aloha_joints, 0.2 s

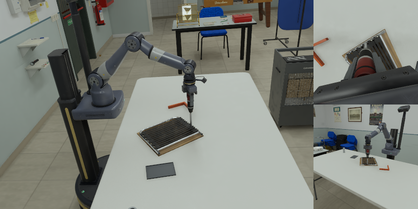R joints 12 55 55 0 70 148, 632 -122 187, -1 0 -100, 34 -94 -1, 37. Torso joints 531. Base. Camera 640 -1583 986, -12 87 -48, 99 9 -10
[0.213, 0.966, 0.964, 0.005, 1.220, 2.585, 0.34, 0.531, 0.000, 0.000, 0.000]

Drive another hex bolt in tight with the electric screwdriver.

[0.209, 0.962, 0.971, 0.005, 1.218, 2.588, 0.00, 0.531, 0.000, 0.000, 0.000]
